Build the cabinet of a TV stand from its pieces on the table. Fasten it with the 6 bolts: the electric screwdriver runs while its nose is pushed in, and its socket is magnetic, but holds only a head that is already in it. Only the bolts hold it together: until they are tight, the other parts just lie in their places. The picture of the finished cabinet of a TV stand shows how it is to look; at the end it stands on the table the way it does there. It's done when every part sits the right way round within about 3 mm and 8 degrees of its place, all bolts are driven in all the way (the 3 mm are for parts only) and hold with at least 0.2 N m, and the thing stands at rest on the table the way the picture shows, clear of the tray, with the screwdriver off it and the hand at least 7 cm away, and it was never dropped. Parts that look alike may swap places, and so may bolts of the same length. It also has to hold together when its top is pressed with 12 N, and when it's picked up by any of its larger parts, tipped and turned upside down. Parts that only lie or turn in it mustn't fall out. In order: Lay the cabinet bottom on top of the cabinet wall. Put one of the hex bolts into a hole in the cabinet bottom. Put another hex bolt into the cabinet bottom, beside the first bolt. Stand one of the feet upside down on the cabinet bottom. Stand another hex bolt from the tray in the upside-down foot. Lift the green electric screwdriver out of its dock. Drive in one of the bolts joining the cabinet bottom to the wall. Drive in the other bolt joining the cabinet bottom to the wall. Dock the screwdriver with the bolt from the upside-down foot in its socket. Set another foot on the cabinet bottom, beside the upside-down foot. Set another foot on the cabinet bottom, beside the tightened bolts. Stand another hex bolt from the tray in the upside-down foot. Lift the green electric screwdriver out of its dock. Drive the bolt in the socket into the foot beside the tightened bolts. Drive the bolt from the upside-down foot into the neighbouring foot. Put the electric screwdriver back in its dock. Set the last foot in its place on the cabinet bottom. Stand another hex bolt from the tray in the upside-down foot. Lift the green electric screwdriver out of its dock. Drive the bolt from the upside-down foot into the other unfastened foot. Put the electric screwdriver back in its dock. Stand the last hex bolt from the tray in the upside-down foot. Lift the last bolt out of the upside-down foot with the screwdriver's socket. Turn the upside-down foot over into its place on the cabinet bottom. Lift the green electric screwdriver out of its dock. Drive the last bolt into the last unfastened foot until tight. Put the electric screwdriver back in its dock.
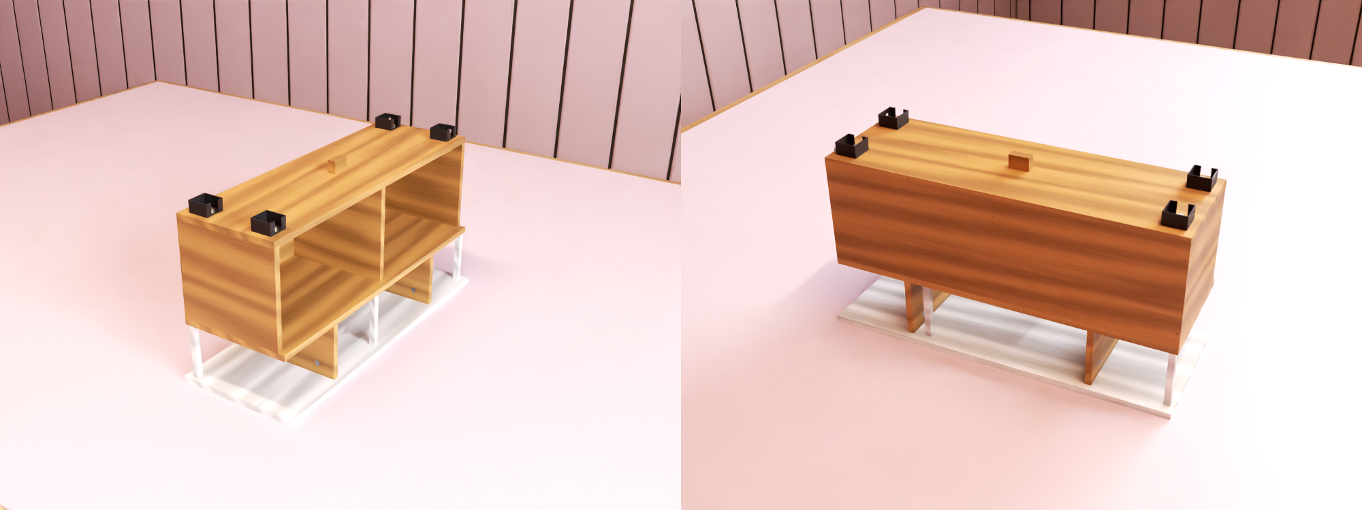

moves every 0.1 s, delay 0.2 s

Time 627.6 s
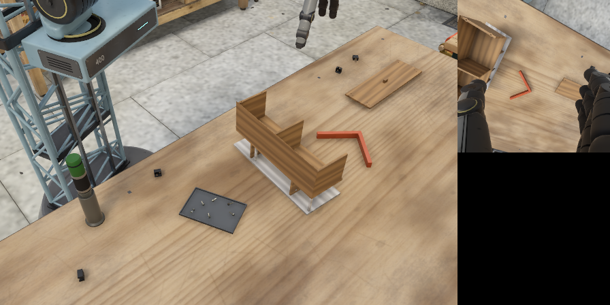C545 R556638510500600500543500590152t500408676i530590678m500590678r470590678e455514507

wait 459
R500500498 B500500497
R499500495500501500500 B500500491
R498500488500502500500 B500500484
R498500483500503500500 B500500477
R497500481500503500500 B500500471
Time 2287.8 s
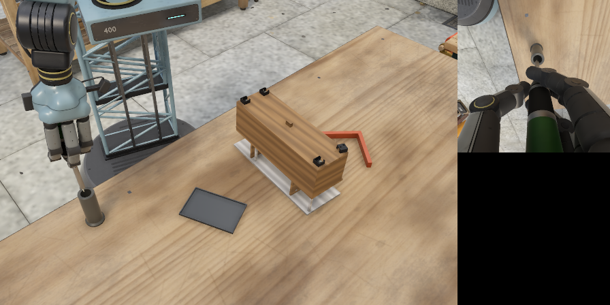C545 R415659414487599491552499414024t500484676i530496674m500531679r470496674e429515507

hold
hold
hold
hold
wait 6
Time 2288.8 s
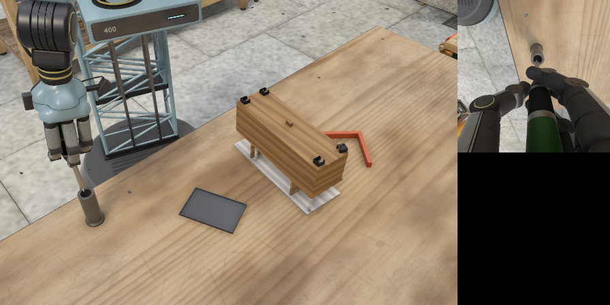C545 R415659414487599491552499414024t500484676i530496674m500531679r470496674e429515507

hold
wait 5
R501501500
R501503500
R501505499500500499500
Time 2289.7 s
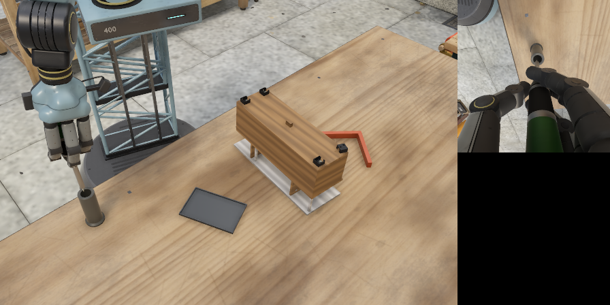C545 R415659414487599491552499414024t500484676i530496674m500531679r470496674e429515507

R501504499
R501504499
R502505500
R501509500
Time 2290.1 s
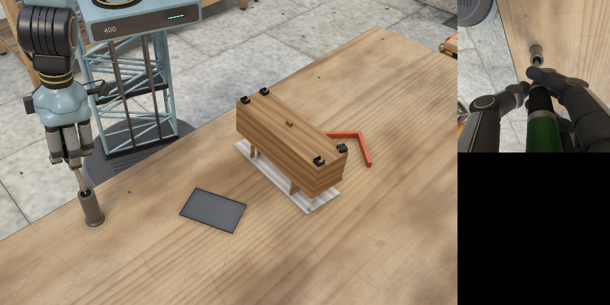C545 R416662413488599491552499414024t500484676i530496674m500531679r470496674e429516506

R500514500
R500522500
R501527500
R500530500
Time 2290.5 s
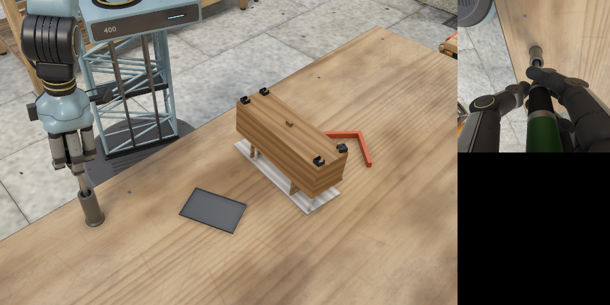C545 R416668413488599492552499414024t500484676i530496674m500531679r470496674e430519502

R500530500
R500527500
R501522500
R500516500
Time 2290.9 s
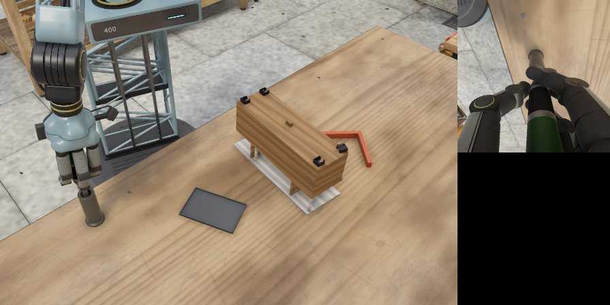C545 R416680413488599492552499414024t500484676i530496674m500531679r470496674e431525494

R500511501
R499506501
R500502501
hold
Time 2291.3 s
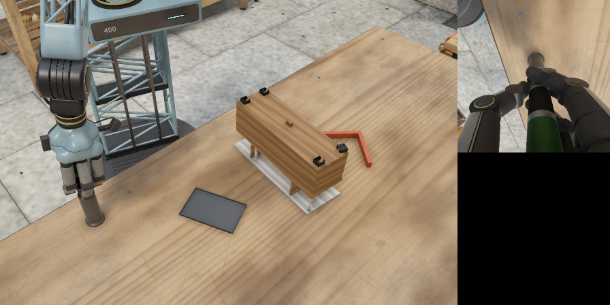C545 R416686413488599492552499414024t500484676i530496674m500531679r470496674e432527491

hold
R500499500
hold
R500500500t500510496m500481494
Rt500504499m500493498
